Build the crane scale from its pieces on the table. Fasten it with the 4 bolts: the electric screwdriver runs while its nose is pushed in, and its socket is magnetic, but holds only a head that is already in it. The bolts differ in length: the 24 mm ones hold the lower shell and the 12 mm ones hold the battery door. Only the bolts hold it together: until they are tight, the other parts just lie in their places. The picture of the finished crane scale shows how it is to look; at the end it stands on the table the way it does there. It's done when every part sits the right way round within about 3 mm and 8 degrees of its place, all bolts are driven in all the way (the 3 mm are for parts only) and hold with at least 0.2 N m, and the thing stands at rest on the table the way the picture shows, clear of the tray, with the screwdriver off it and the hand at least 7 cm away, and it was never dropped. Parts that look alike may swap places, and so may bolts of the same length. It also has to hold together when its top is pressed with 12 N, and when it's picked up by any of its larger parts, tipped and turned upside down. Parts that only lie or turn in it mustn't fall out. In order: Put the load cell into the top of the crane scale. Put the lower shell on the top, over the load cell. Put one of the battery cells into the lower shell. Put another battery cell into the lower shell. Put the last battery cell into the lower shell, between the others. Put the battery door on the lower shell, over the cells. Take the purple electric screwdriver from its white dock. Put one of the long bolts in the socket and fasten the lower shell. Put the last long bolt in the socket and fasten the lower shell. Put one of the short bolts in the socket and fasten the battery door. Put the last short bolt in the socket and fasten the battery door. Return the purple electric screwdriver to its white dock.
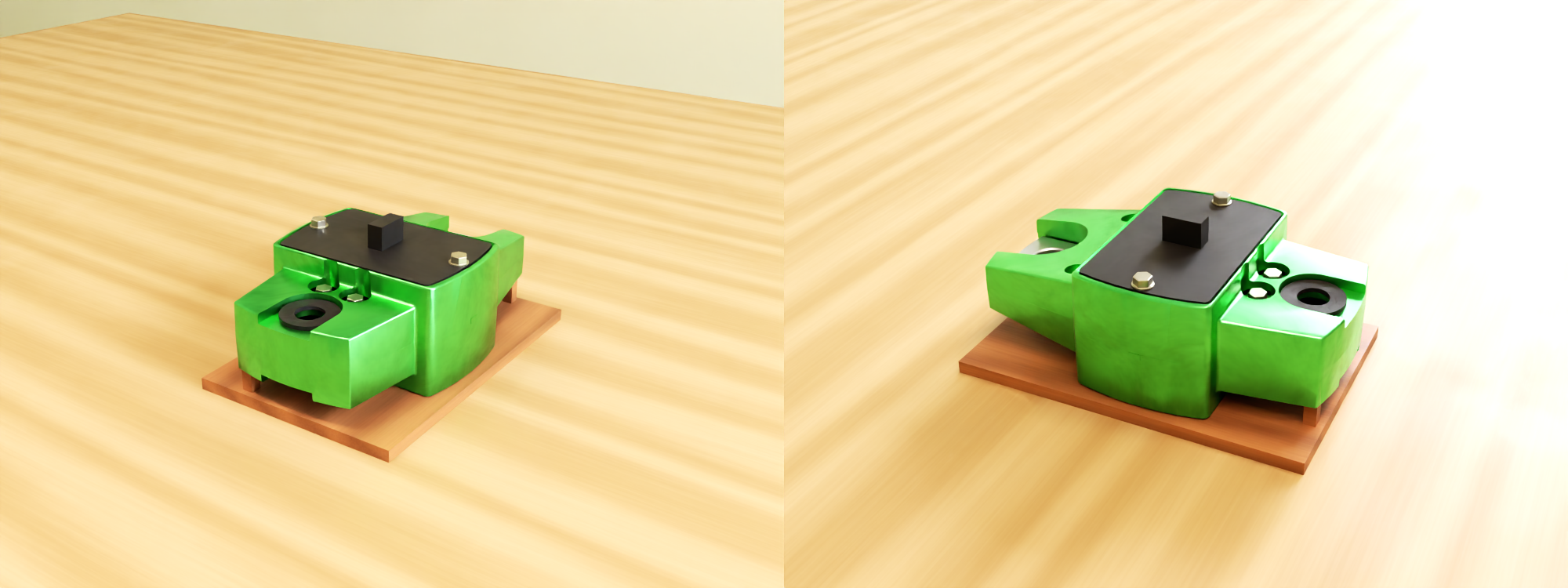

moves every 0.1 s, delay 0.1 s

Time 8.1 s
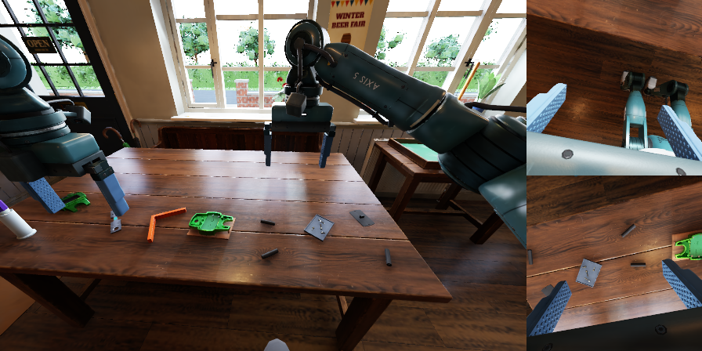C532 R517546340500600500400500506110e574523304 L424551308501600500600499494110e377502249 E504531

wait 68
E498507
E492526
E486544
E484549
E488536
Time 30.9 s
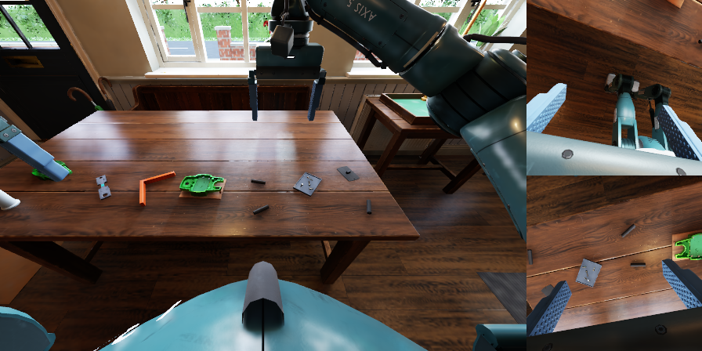C543 R509542343500600500400500499110e569519311 L405549299518598507598482511110e369514228 E500543

L497508497501501494500e495520495
L499508498501502494500e494523499
L500508500501503494500e494524502
L503508502501505494500e495522504
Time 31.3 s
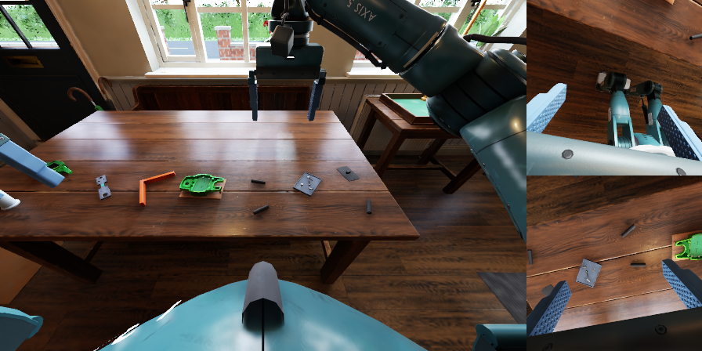C543 R509542343500600500400500499110e569519311 L404552299527596508596473508110e366523227 E500543

L506508502501506495500e496521507
L508508503501506495500e496520509
L509507504501507496500e497519511
L510506506501508496500
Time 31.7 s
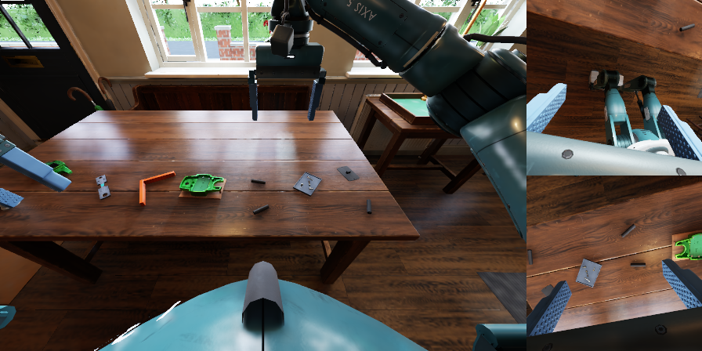C543 R509542343500600500400500499110e569519311 L406555300534594507594466500110e365529229 E500543

L512505506501509497500e498515516
L513502507501509498500
L513502506501510500500
L513501507501510500500e500504518
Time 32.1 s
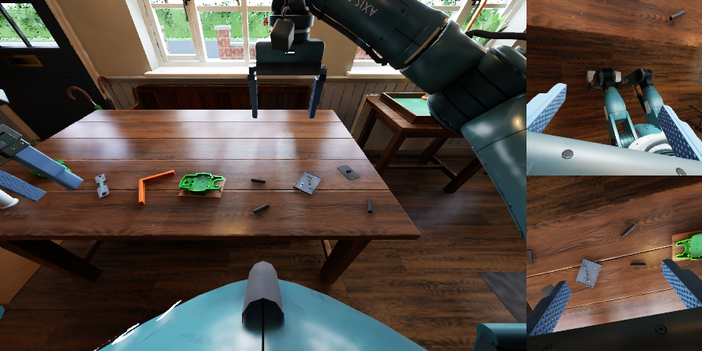C543 R509540343500600500400500499110e569518310 L412555302538593503592463486110e364534238 E500543

L512500507502510501500e501499517
L512499506502510503500e501496517
Re500501500 L511498505501509504500e502495518
L510497505501509504500e502493517
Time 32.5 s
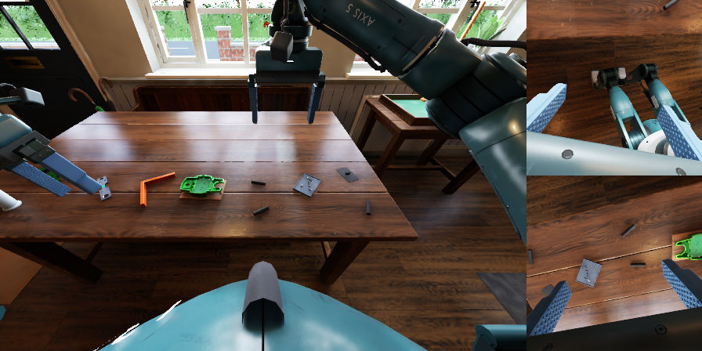C543 R509544343500600500400500499110e570520311 L417559305535594500590466473110e365537244 E500543

L508494506502509505500e503489517
Re499500499 L507493506502509507500e504485516
L505496503501508507500
L503490503501507508500e505483512
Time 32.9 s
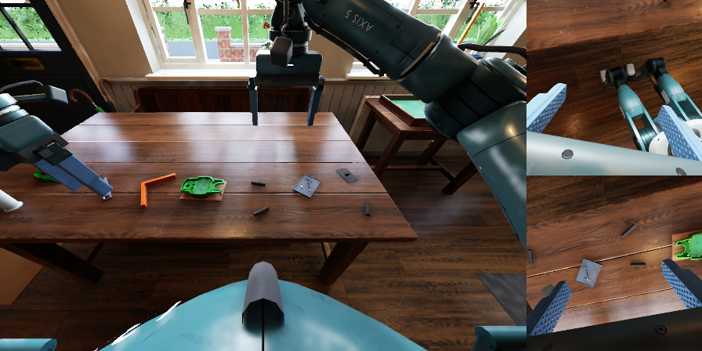C543 R509544344500600500400500500110e570520311 L419558307529596499589472463110e365534249 E500543

L502488504501506508500
L500492502501504507500e504482506
L498493502501504507500e504481504
L498494501501503507500
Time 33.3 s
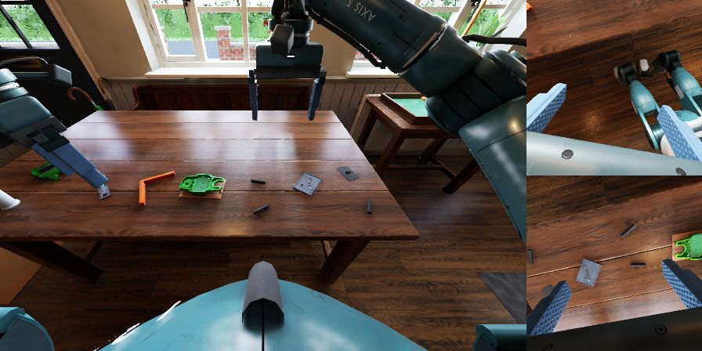C543 R509542343500600500400500499110e569519311 L420552308519598498588482456110e367527254 E500543

L497494501501503507500e504486502
L497494501501502506500
L496494501501502505500e503487499
L496495500501501505500
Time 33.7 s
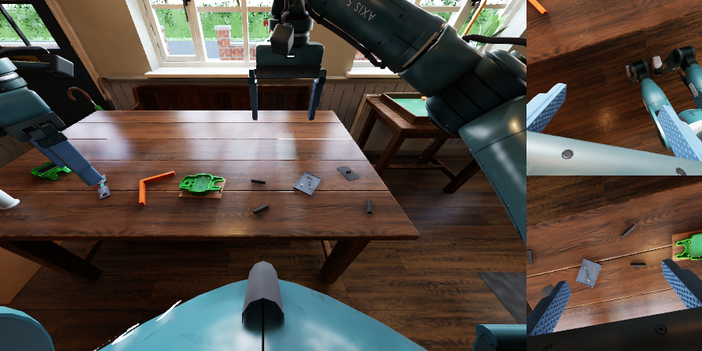C543 R509541343500600500400500499110e569519311 L419549308510600499587491452110e368520254 E500543

L496495500501501505500e502489498
L497496499500501504500
L497496500500500503500e502492498
L497497500500500502500
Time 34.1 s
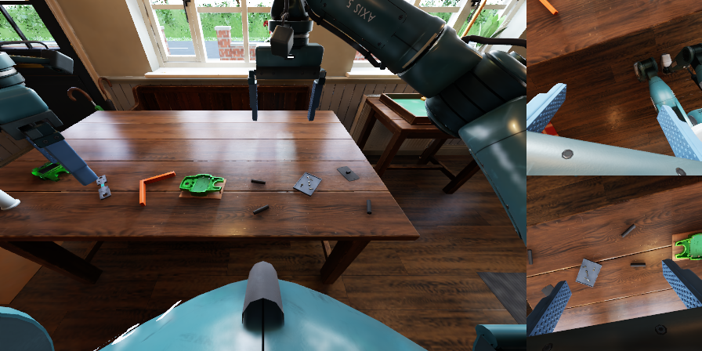C543 R509542343500600500400500499110e569519311 L417548308503600499587497451110e370515254 E500543

L498498500
L499499500500500501500
hold
hold
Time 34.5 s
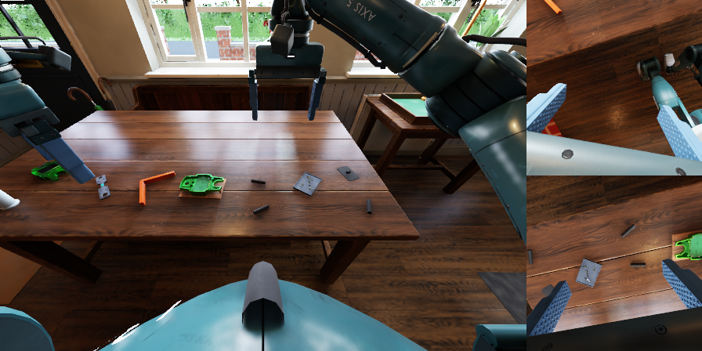C543 R509541343500600500400500499110e569519311 L417547308502600499587498451110e370515254 E500543

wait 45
B502503500
B506507500
B511513500
B516518500
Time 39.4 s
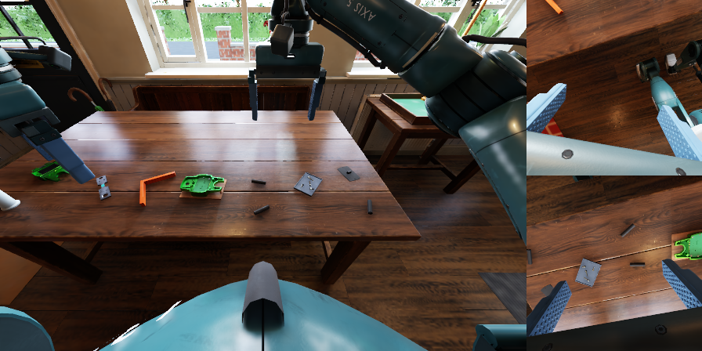C543 R509541343500600500400500499110e568519312 L417547308501600500587499451110e369515255 E500543

B519523500
B522526500
B525530500
B528533500
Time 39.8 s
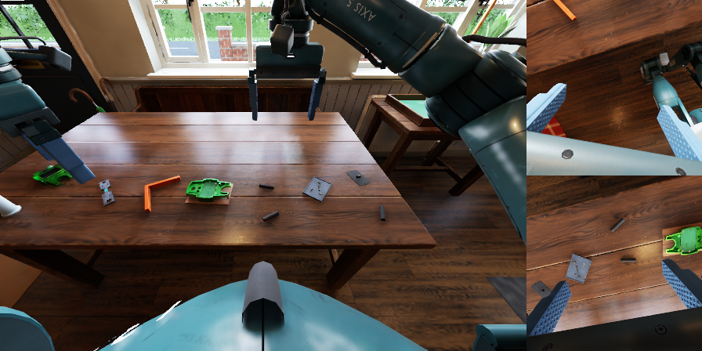C543 R509541343500600500400500499110e567519312 L417547308501600500587498451110e368515255 E500543

B531536500
B532537500
B533539500
B533539500
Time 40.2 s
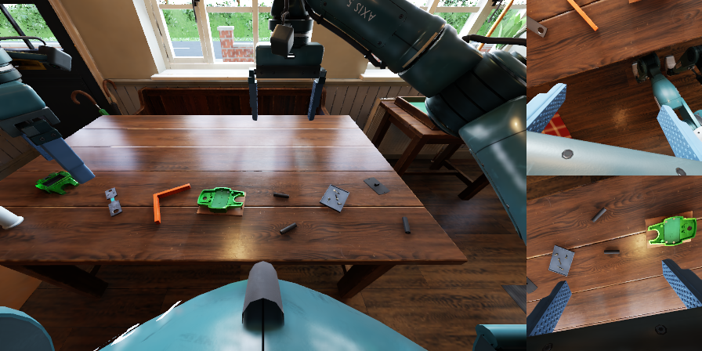C543 R509541343500600500400500499110e569519311 L417547308501600499587498451110e370515254 E500543

B532539501
B531537501
B530536500
B528533500
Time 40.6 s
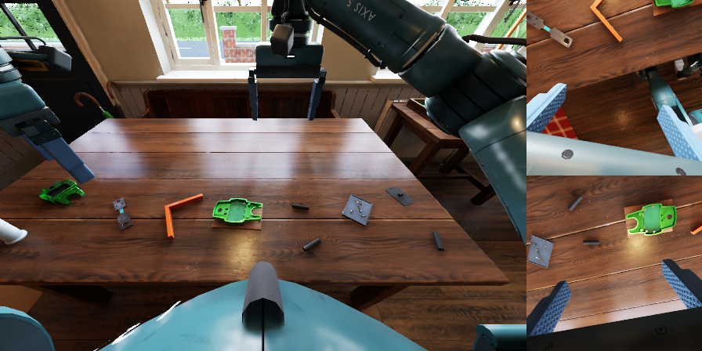C543 R509541343500600500400500499110e567519312 L417547308502600499587498451110e368515255 E500543

B526530500
B523526500
B519522500
B515518500
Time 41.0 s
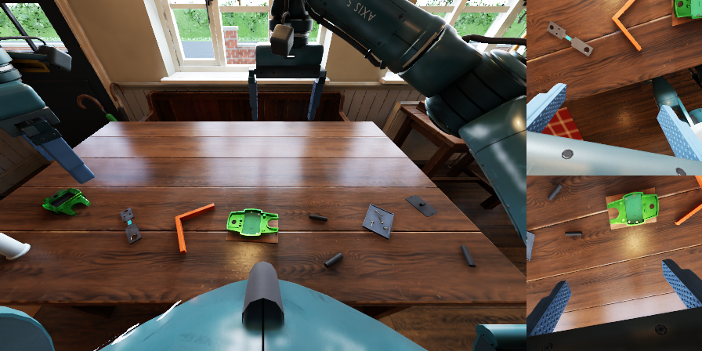C543 R509541343500600500400500499110e569519311 L417547308502600499587498451110e370515254 E500543

B511514500
B507509500
hold
hold
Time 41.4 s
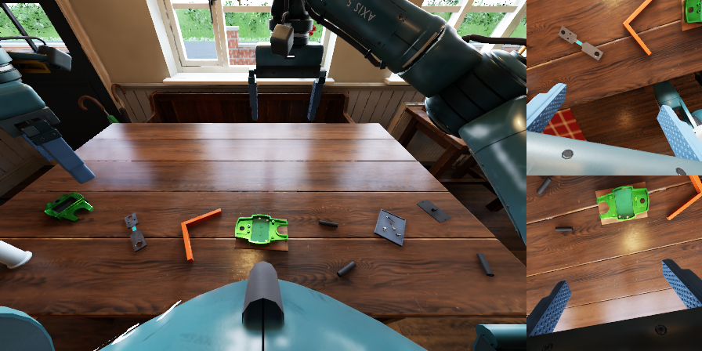C543 R509541343500600500400500499110e569519311 L417547308502600499587498451110e370515254 E500543

L501499499
hold
hold
hold
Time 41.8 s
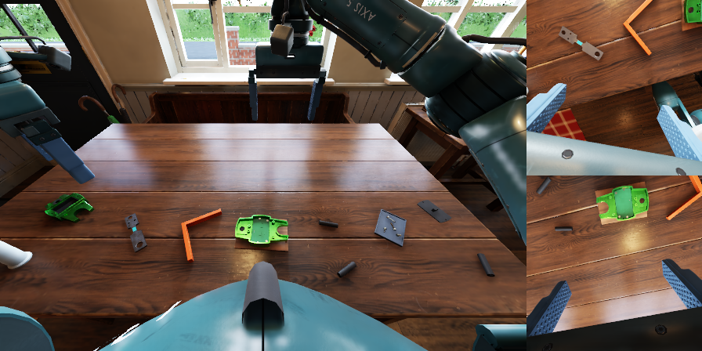C543 R509541343500600500400500499110e569519311 L417547308501600499587498451110e370515254 E500543

hold
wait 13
R502501499500501500500 L499501501500501500500
R506502497500505500500 L497505502500505500500
R513504492500511500500e519496495 L493512505500511500500
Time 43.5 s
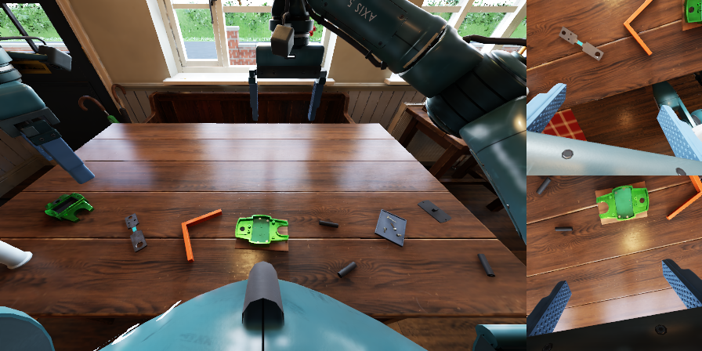C543 R510542343500600500400500502110e570519311 L416548309502600499586498448110e370515254 E500543

R524506486500519500500e533490489 L489522508500519500500
R533508481500526500500e544486482 L484531512500527500500
R541510477500532500500e551484475 L481539517500534500500
R545512475500535500500e552481468 L478544519500539500500
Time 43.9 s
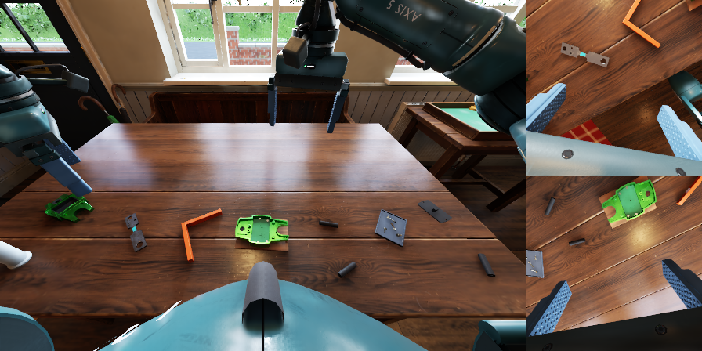C543 R521544337500600500405500530110e581516307 L411557312502600499567498426110e368519253 E500543

R546513474499536500500e550484464 L477547518501541500500
R545512473499536501500 L477548517501541500486
R545511473499536500500 L477546517501541500500
R546512474499536500500 L479543516501539500472
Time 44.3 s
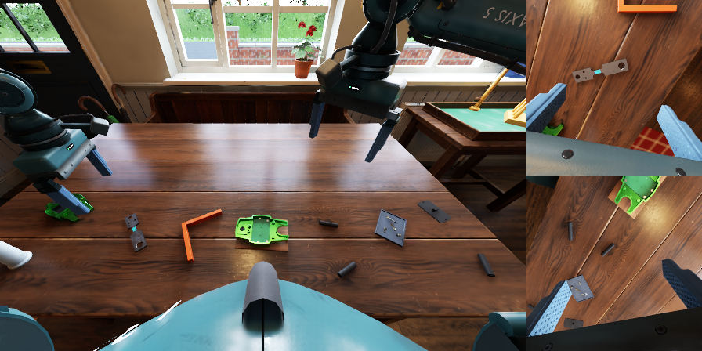C543 R540550326499600500432499573110e602511293 L402577320502600499515499401105e367526253 E500543

R546512474500536500500e538510462 L480540516501536500500e500512506
R546512474500536500500 L481538515501534501476
R546512474499536500500 L482536515501532501500
R547513474499536499500 L483534515501531500480
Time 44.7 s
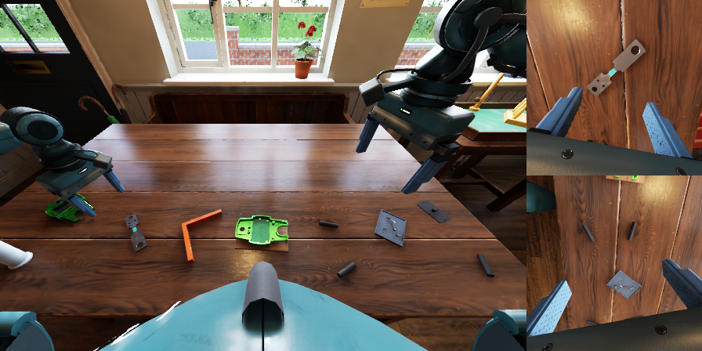C543 R559555315499600501477499597110e619516277 L393594326501600499465500406069e367530256 E500543

R548513473500536499500 L483532514500529500500
R545511474500534499500 L485531511500525500489
R540510476499532500500 L488532509501520500500
R532508480499526500500 L492529506501514500500
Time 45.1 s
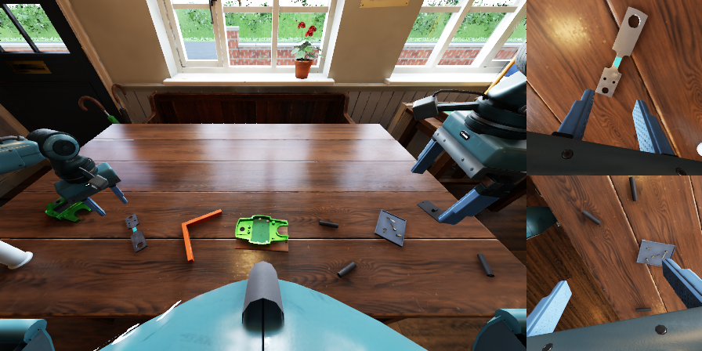C543 R579561303499600500533500594110e631529254 L386609332502600499430501428048e369533262 E500543

R522505486500518500500 L495522503501508500500
R513503492500510499500 L499513501
L500506500
R501500499499501500500 L500502500
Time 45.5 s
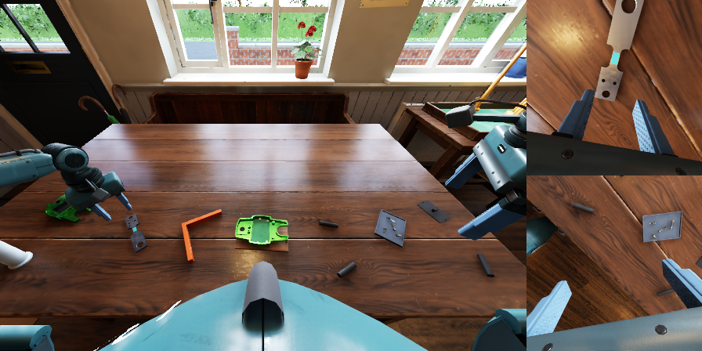C543 R586562299500600500549500587110e633533246 L385616332501600500425501434048e369535264 E500543

R500500500
R500500500500500500500
hold
hold
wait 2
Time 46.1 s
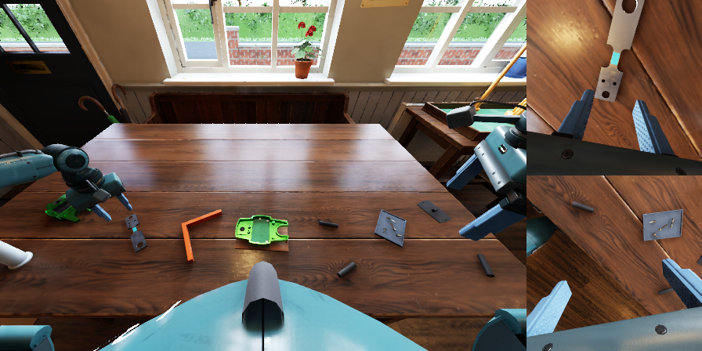C543 R586562299500600500549500587110e633533246 L385616332501600500425501433048e369535264 E500543

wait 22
L501501499
L505503496
L509507492500501500500
L515512486
L520516482500501500500
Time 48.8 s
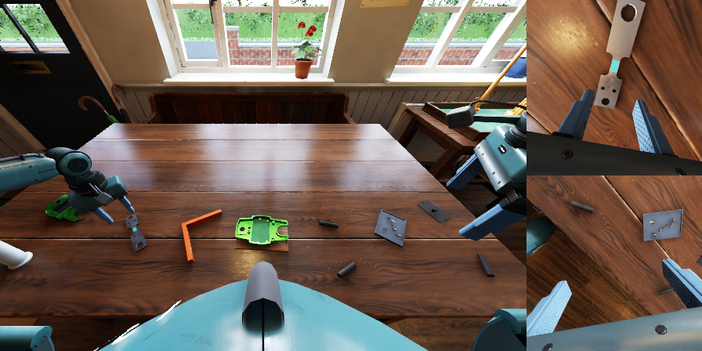C543 R586562299500600500549500587110e633533246 L388618330501600500425501434048e369535263 E500543

L522518480500501500500
L520519481500501500500
L515518486500501500500e499509498
L510518491
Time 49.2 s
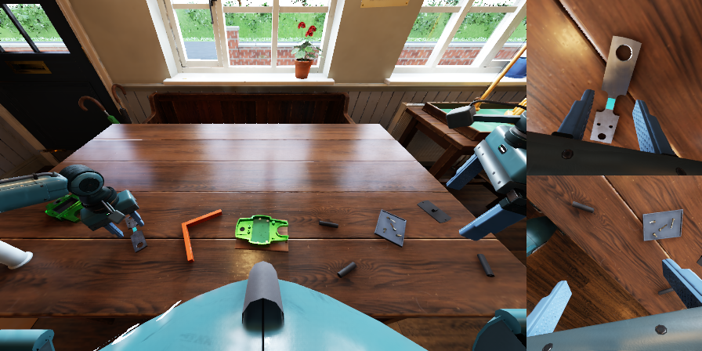C543 R586562299500600500549500587110e633533246 L396625323501600500424501435048e368537261 E500543

L504515497
L501511499
hold
hold
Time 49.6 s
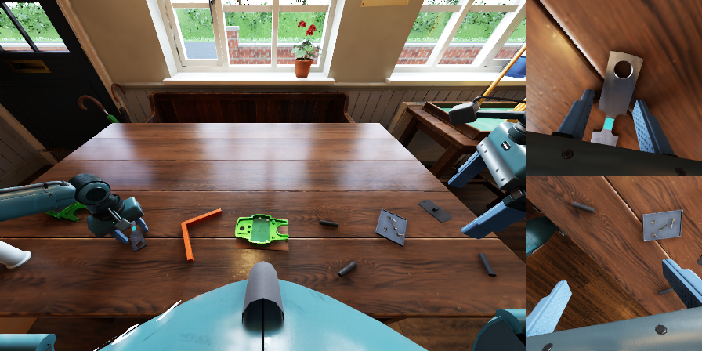C543 R586561299500600500549500587110e633533247 L397629321501600500424501435048e368538262 E500543

L500502500500501500460
L500502500500501500460
L500501500500500499460
L501501501500500499463
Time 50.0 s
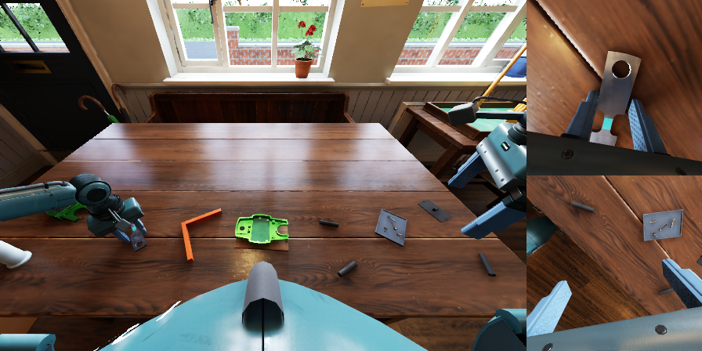C543 R586561299500600500549500587110e633533247 L397629321500600500423500436033e369538262 E500543

hold
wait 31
R499500501500501500497 L501500501
R495500502498503502500 L501495500
R489499504494505506491e498491509 L501486500
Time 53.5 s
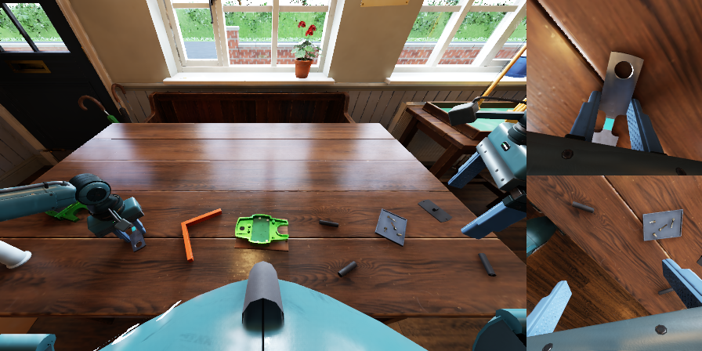C543 R586561299499600500550500586107e633532247 L398629321501600500424500436033e368538262 E500543

R479499506489510511500 L500470500e496496487
R469499509485515515488e494487523 L503456501500500498500
R460498513480520519500 L513450501500500494500
R454494517478523523485 L526450502501501488500
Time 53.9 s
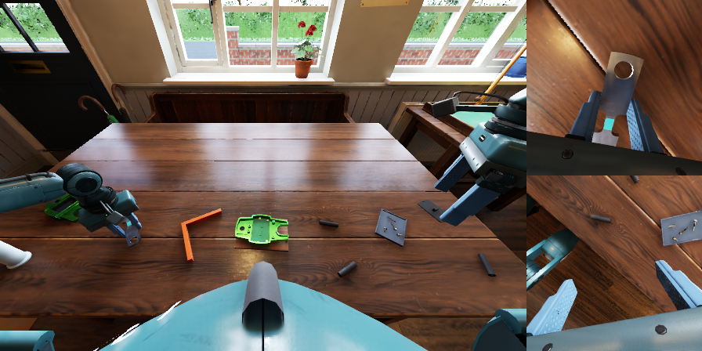C543 R578561302485598487560520578091e632529253 L398619321502600500423502436033e367537258 E500543

R451494519476524525500 L540457502501502482500
R451493520476524524485 L550462502502502478500
R451492521476525524500 L554465502502502476500
R452490521476525525485e495505514 L554466501502502474500
